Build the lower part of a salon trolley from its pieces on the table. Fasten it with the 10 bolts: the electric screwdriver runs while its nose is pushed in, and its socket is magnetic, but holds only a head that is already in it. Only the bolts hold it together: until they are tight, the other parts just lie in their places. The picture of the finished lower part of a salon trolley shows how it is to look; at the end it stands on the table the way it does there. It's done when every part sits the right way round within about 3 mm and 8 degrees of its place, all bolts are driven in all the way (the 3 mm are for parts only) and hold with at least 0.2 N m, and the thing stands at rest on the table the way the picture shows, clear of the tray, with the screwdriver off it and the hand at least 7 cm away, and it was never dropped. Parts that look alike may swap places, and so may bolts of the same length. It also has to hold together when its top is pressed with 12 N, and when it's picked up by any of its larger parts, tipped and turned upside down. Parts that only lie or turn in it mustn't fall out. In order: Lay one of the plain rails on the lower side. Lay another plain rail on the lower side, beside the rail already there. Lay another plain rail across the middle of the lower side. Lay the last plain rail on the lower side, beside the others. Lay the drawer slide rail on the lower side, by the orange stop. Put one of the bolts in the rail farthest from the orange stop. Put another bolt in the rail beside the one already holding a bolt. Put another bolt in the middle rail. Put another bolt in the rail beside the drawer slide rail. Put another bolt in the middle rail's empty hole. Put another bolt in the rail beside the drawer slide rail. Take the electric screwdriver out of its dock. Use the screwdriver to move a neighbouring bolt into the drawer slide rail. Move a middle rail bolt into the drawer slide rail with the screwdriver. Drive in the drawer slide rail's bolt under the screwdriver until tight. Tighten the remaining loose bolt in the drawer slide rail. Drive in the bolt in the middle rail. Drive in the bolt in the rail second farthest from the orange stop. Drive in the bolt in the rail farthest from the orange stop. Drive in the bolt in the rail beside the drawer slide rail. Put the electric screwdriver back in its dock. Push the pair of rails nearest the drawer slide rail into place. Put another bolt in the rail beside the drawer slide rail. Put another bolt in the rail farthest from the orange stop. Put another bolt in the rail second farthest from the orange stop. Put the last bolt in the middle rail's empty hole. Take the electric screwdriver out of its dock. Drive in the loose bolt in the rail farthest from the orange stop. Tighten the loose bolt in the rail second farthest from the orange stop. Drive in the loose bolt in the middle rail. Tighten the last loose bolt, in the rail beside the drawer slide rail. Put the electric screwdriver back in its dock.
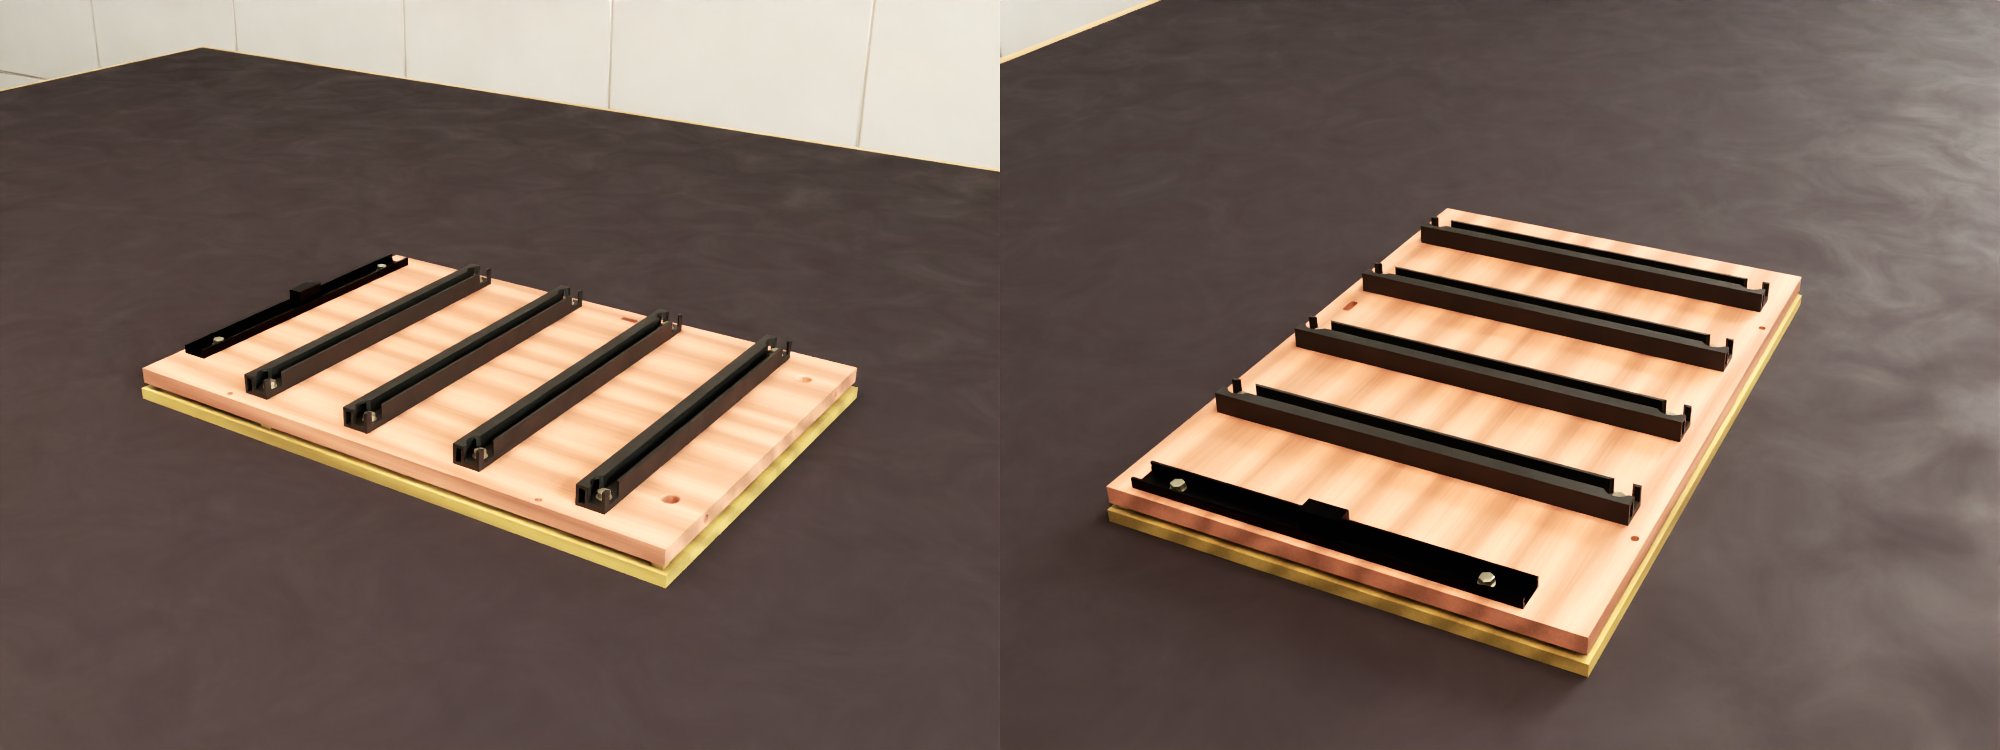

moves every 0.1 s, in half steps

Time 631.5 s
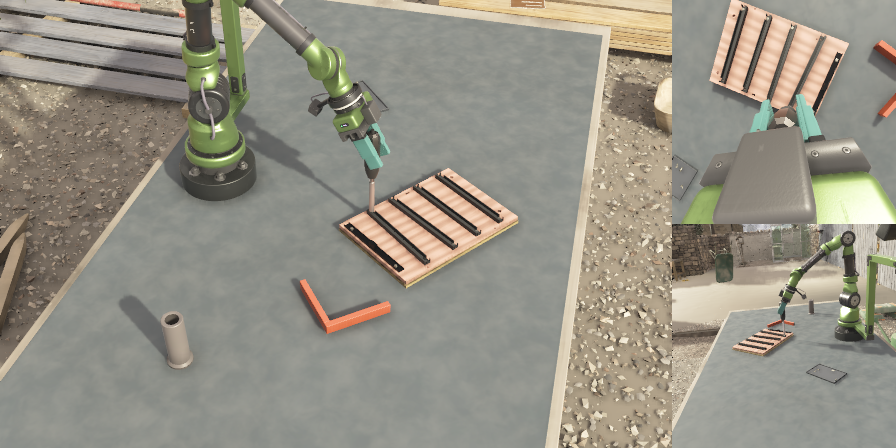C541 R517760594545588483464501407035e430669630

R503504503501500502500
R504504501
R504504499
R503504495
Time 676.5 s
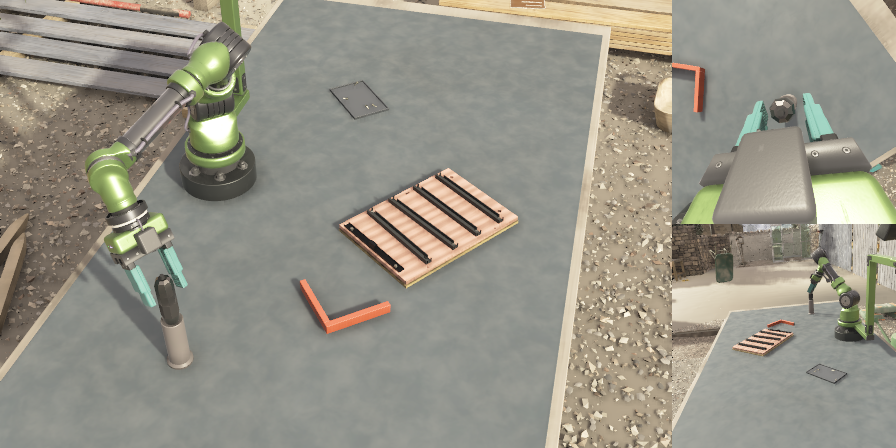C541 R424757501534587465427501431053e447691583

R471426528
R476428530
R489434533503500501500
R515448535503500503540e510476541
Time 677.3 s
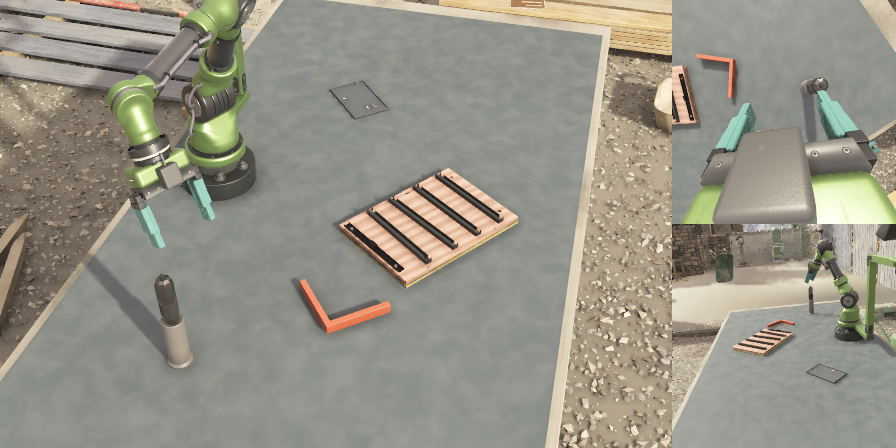C541 R436737517529591469426501433094e449678603

R599486543509502508500e533488561
R599488543509502508500
R602490544509500508500
R600492545508500506500e536504543
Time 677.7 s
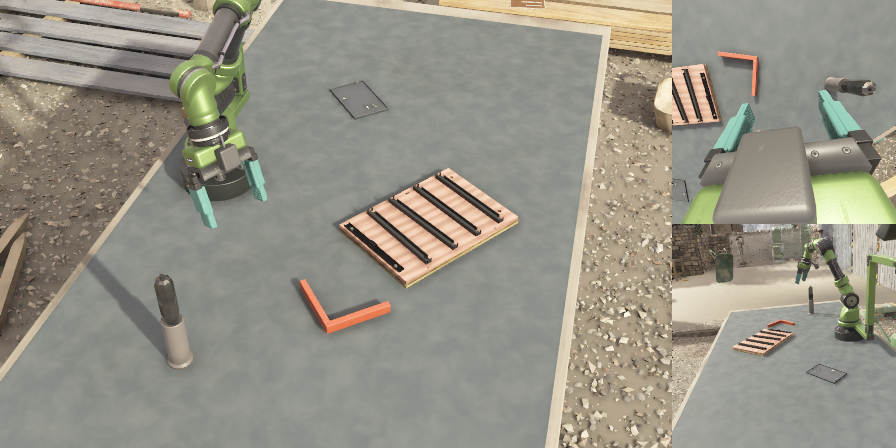C541 R457734526523594474425500434094e455676616

R599496543510502505500
R600500545511502507500
R600502545509502508500
R600504545508502506500
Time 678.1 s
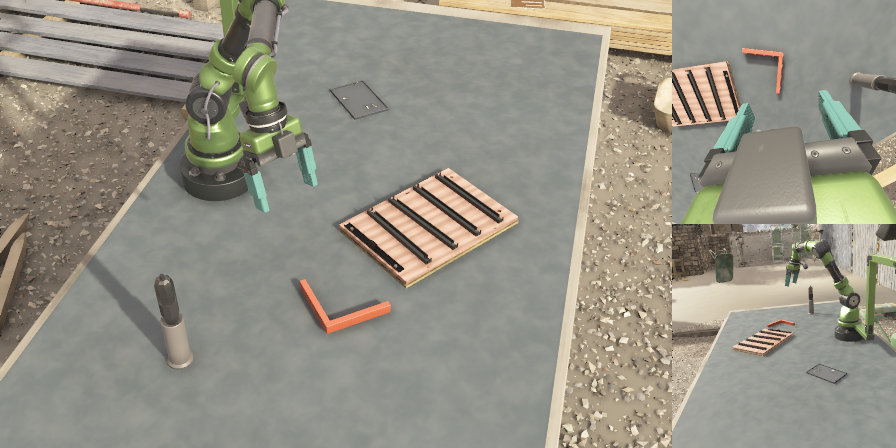C541 R477734536517596480424500435094e464679624

R597502543508502506500
R595500544509502508500e543524518
R595500544511502507500
R593508543510500505500
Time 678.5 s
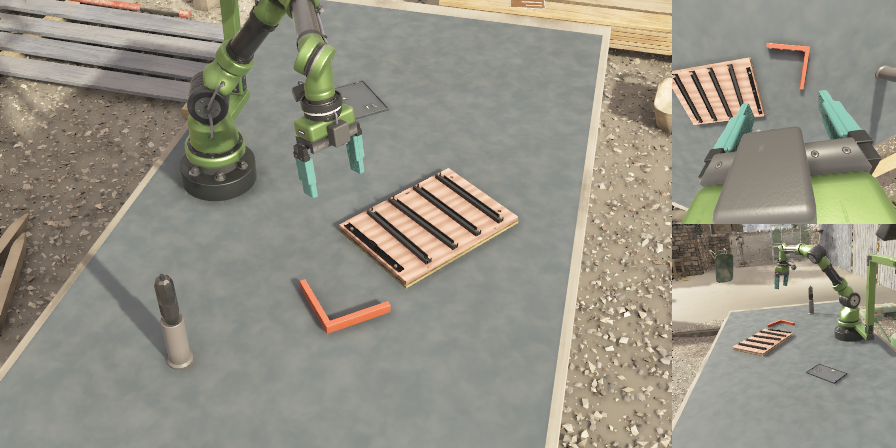C541 R498734545512598486423500437094e473683629

R588522542508500506500
R581544538508502506500e545536511
R571566533506502505500
R566580530505500503500
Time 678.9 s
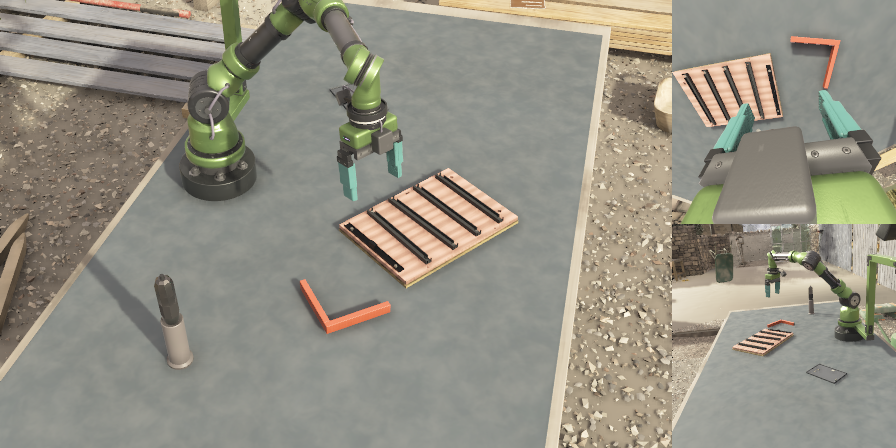C541 R514745553507599491422500437094e481691631

R564584531505500503500
R564582531506502505500e544550507
R564580531506502505500
R562580531506502505500
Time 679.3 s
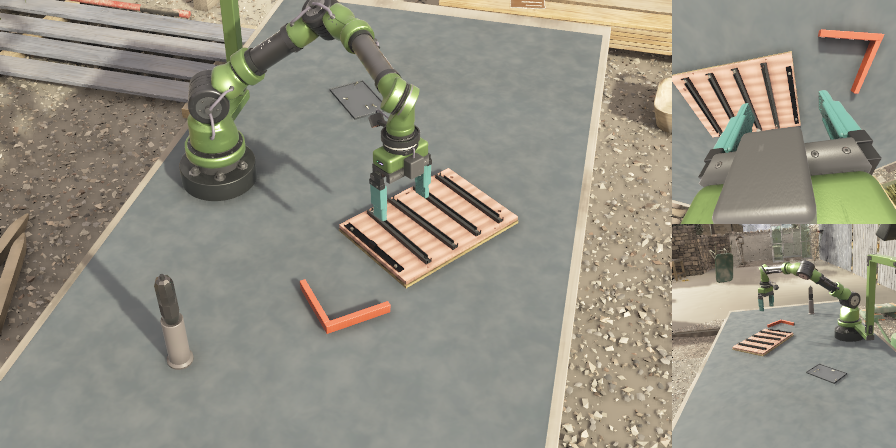C541 R528762560504600495421500438094e490701633

R561582529505502503500e538556501
R563582527505500503500
R563582527505500503500
R553578523505502503500
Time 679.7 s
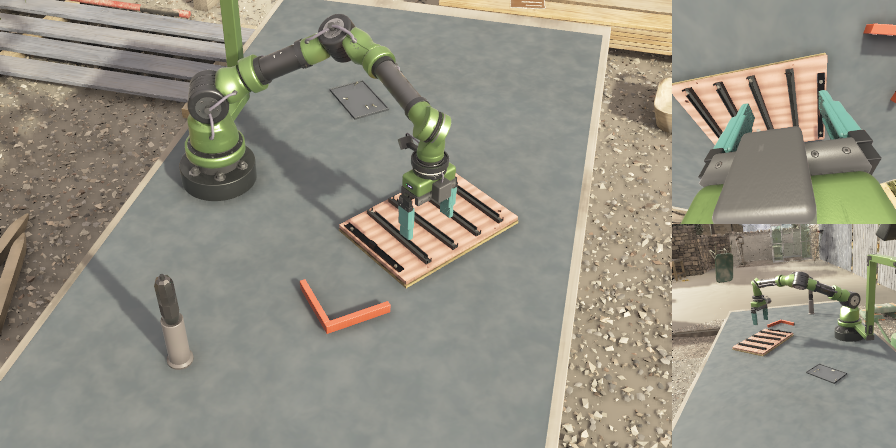C541 R541780566501600499421500439094e498713632

R539570517504502501500
R521554508503500501500e516538497
R509534503
R503518501
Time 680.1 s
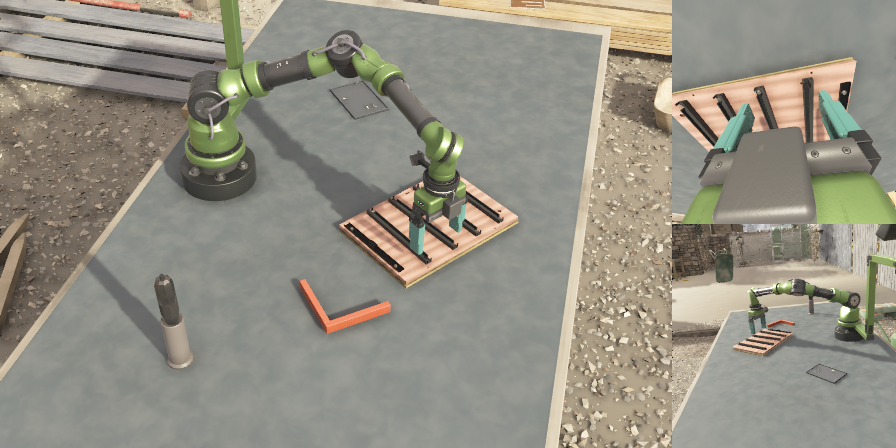C541 R545790567500600501421500439094e501721631

hold
hold
hold
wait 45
R498506501
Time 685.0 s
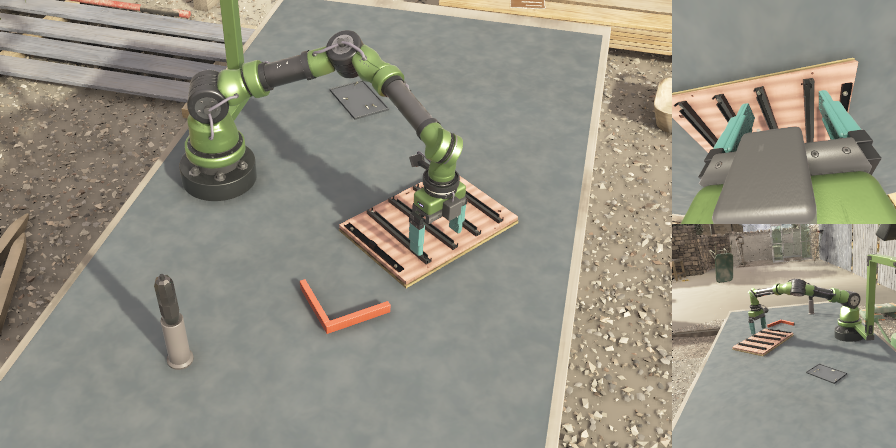C541 R545790567500600501421500439094e501721631

R496514501
R496520501
R497520503
R499518503
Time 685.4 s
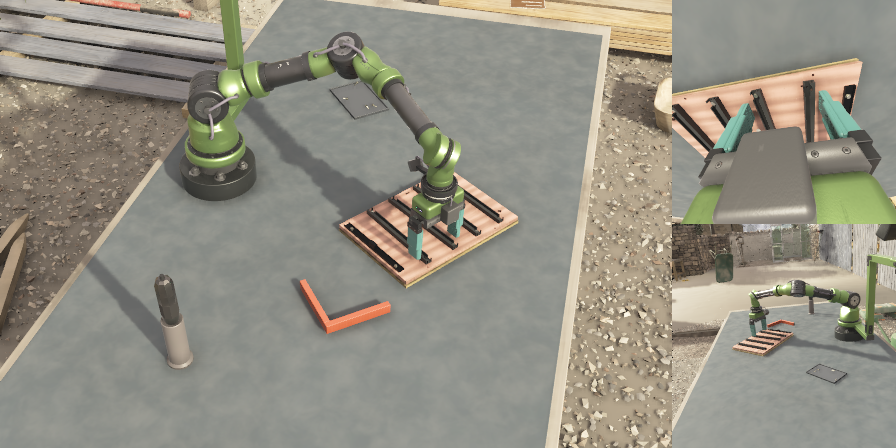C541 R544794568500600501421500439094e502722631

R501514502
hold
R500502500
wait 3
R500500500500500500492
hold
hold
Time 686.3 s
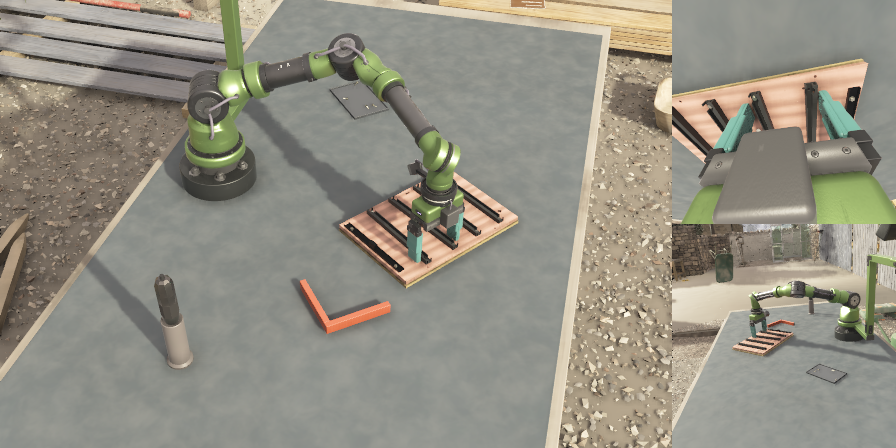C541 R544796568500600501421500439094e502723632

hold
hold
hold
R501500502499500498496
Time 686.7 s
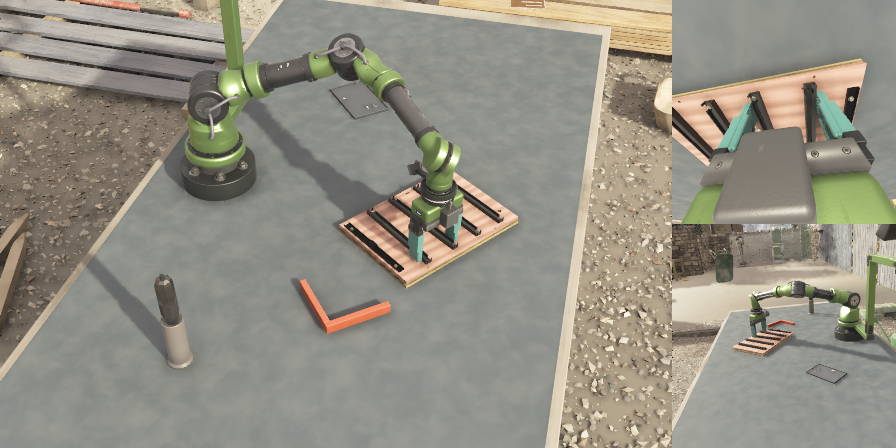C541 R544796568500600500421500439086e502723632

hold
hold
R501500502502500499494
hold
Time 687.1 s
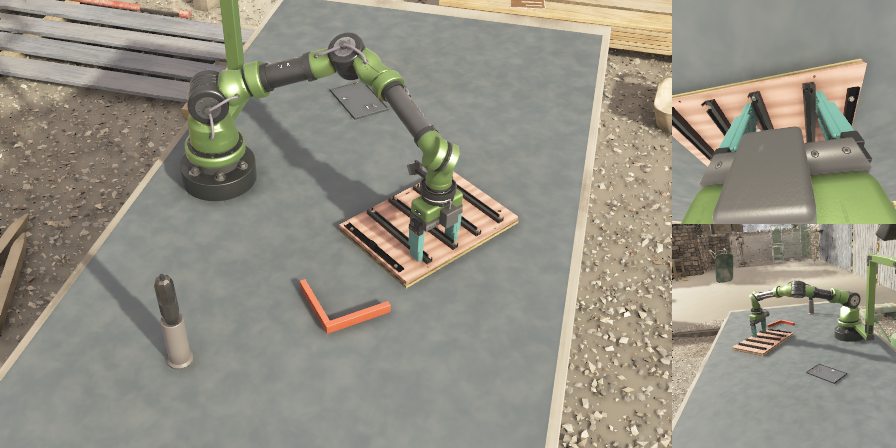C541 R544796568500600500421500439082e502723632

hold
hold
hold
R500500500500500500507
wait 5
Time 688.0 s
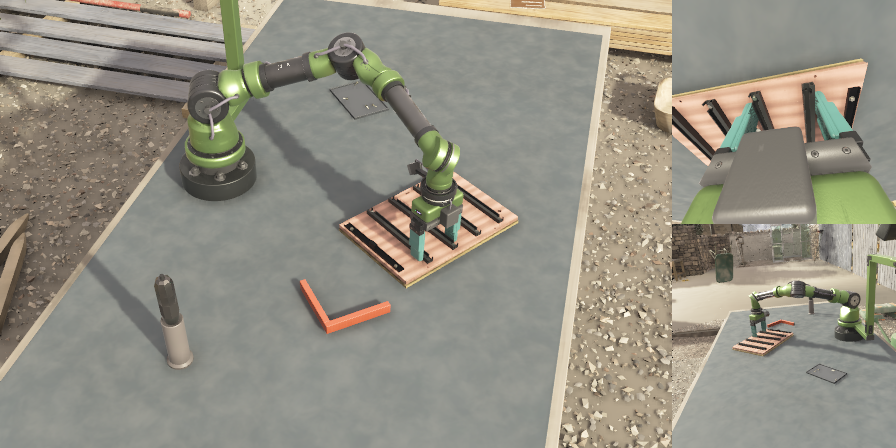C541 R544796568500600500421500439082e502723632

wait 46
R500500500500500500504
hold
hold
hold
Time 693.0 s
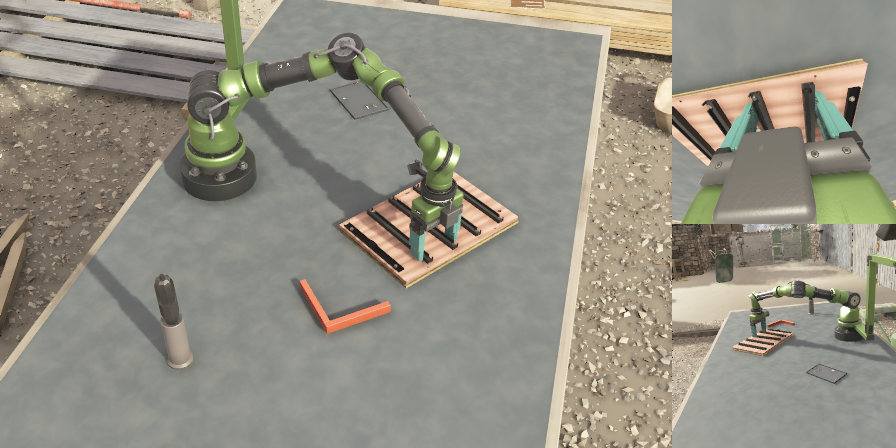C541 R544796568500600500421500439081e502723632

hold
R497500499
hold
hold
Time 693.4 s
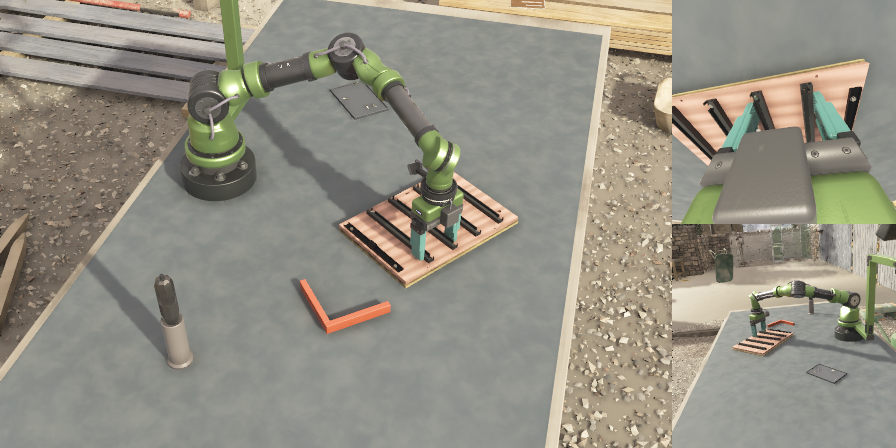C541 R544796568500600500421500439078e502723632

hold
hold
hold
hold
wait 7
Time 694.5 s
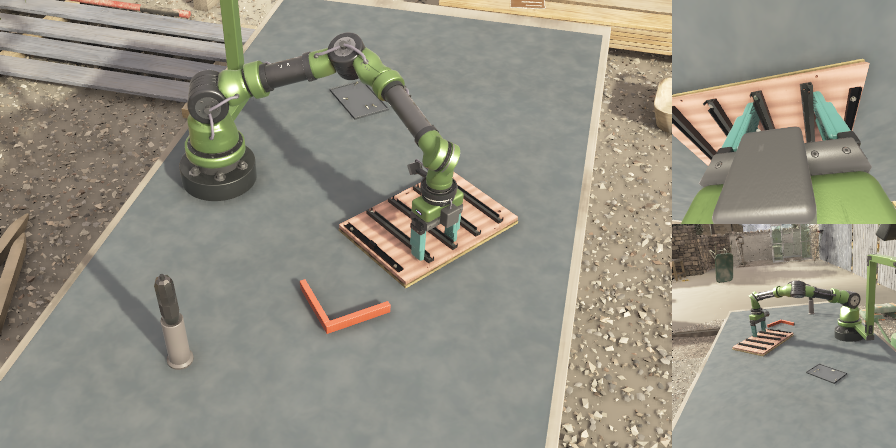C541 R544796568500600500421500439078e502723632

hold
hold
hold
hold
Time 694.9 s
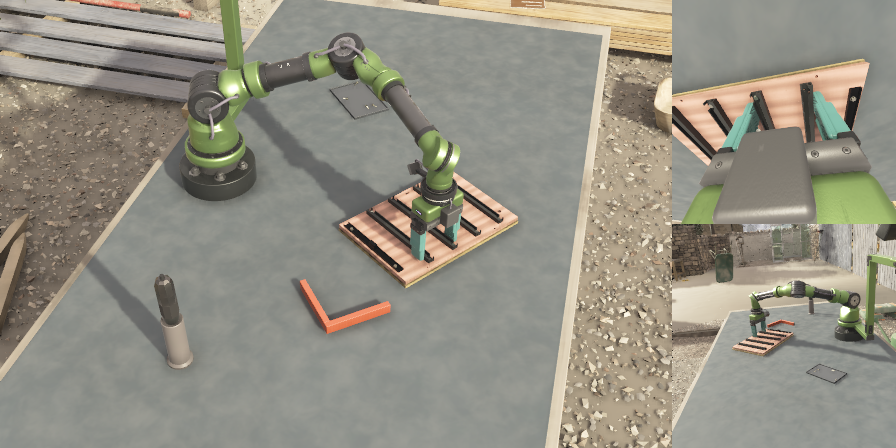C541 R544796568500600500421500439078e502723632

hold
hold
hold
hold
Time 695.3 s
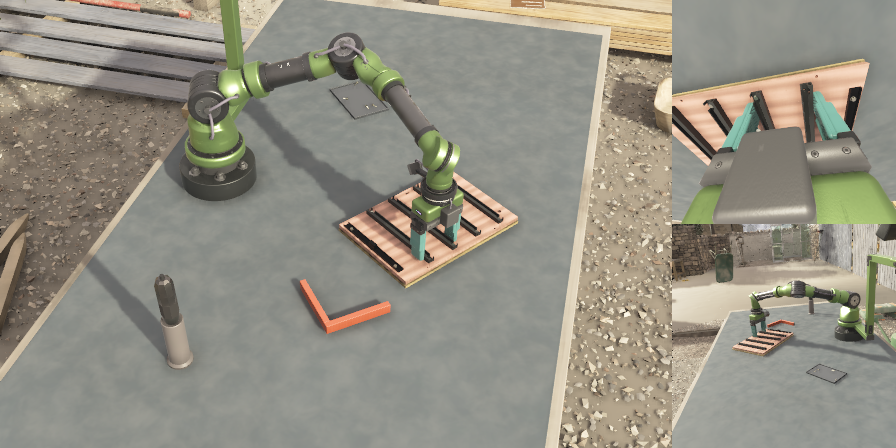C541 R544796568500600500421500439078e502723632

hold
hold
hold
hold
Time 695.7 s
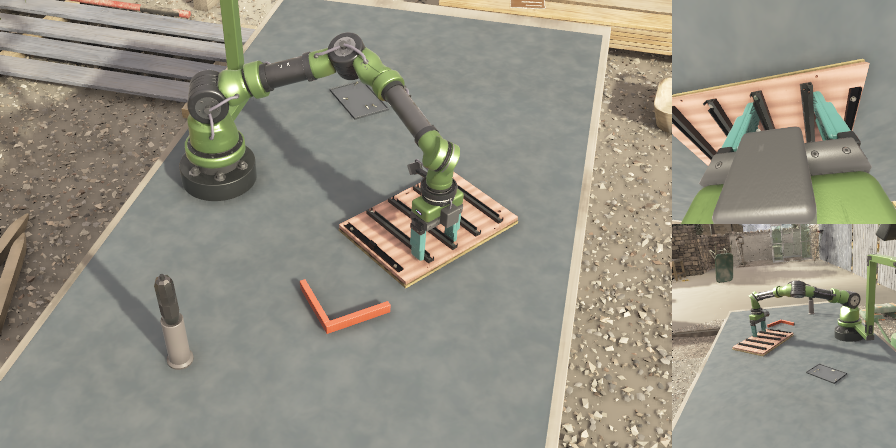C541 R544796568500600500421500439078e502723632

hold
hold
hold
hold
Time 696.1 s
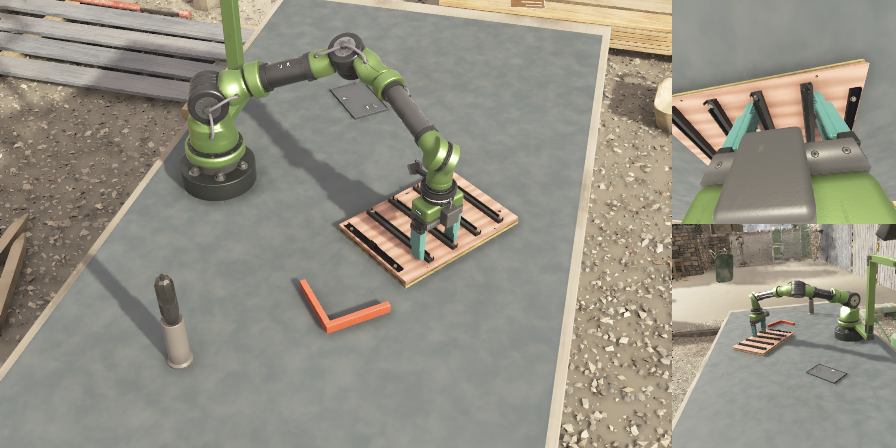C541 R544796568500600500421500439078e502723632

hold
hold
hold
hold
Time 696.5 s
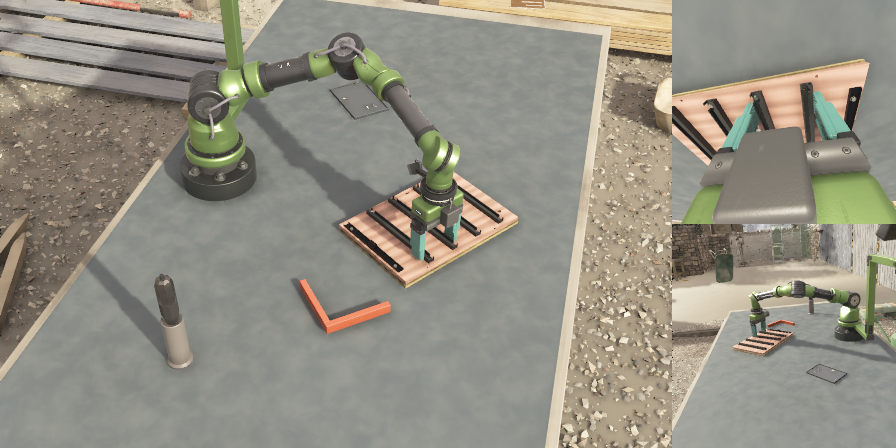C541 R544796568500600500421500439078e502723632

hold
hold
hold
hold
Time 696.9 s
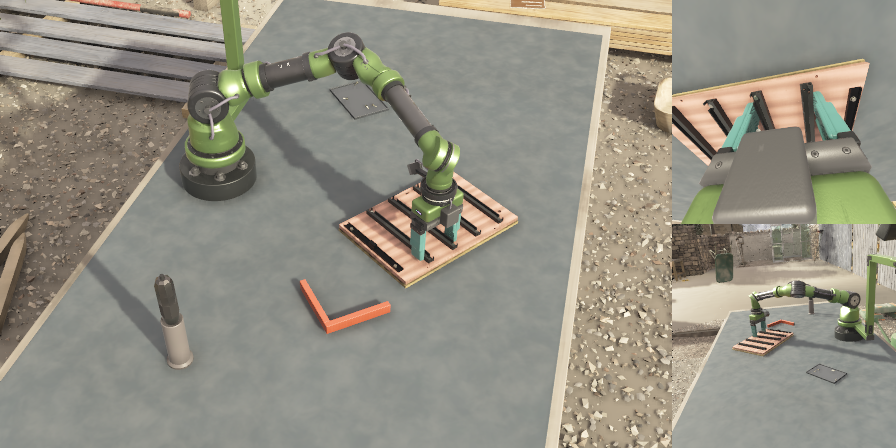C541 R544796568500600500421500439078e502723632

hold
hold
hold
hold
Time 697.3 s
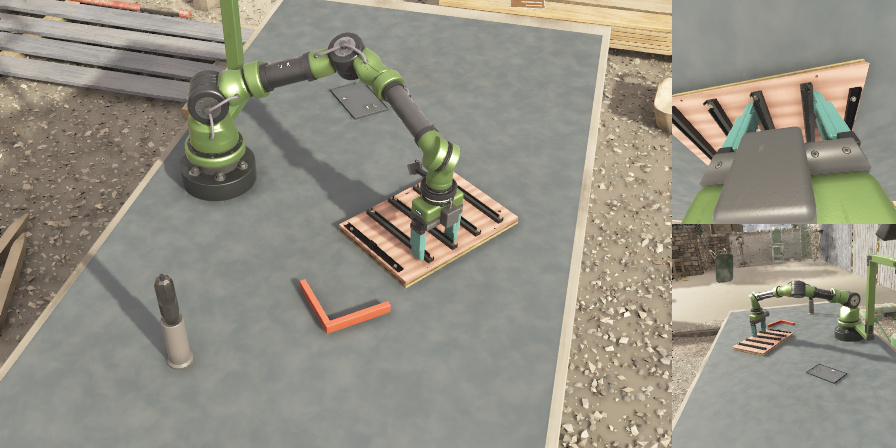C541 R544796568500600500421500439078e502723632

hold
hold
hold
hold
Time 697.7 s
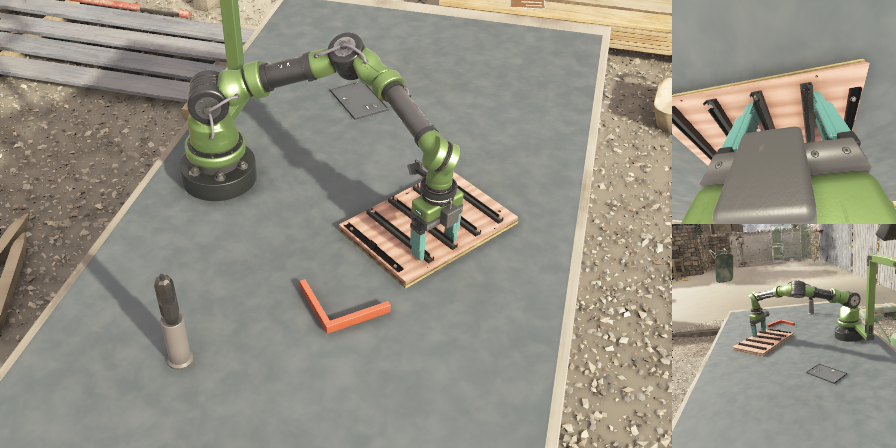C541 R544796568500600500421500439078e502723632

hold
hold
hold
hold
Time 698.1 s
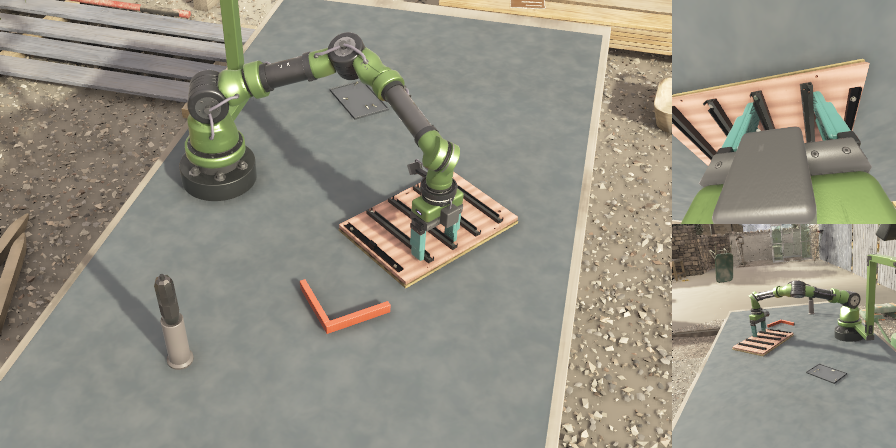C541 R544796568500600500421500439078e502723632

hold
hold
hold
hold
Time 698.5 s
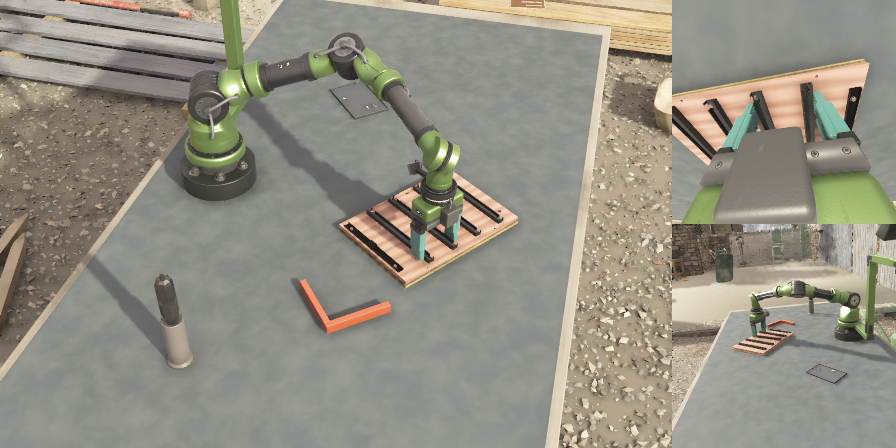C541 R544796568500600500421500439078e502723632

R497500499500500500514
R497500499500500500513
hold
hold
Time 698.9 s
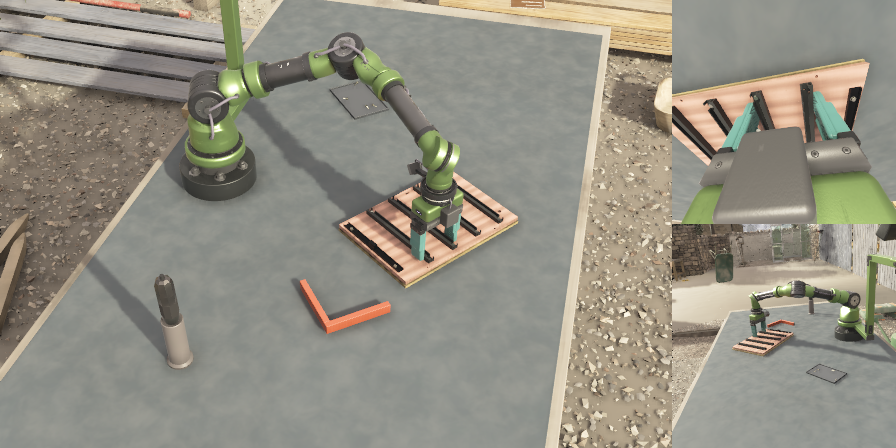C541 R544796568500600500421500439078e502723632

hold
hold
hold
R500496500
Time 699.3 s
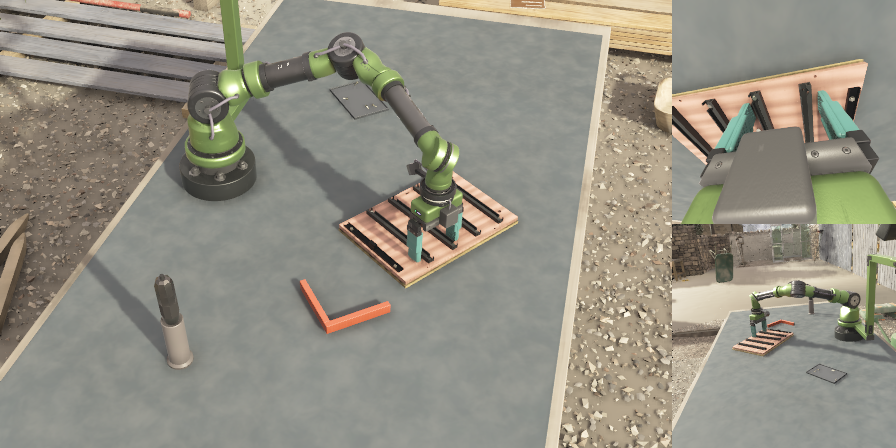C541 R544796568500600500421500439091e502723632

R500490500
R497480505
R495474510
R484474522
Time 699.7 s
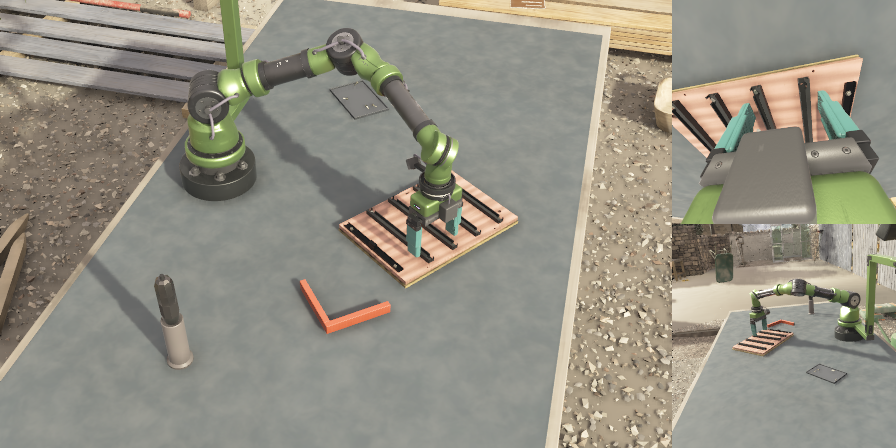C541 R543792569500600500421500439091e501720633

R473478535501500502460
R464486547501500502460e486474555
R460494552500500500460
R456500555
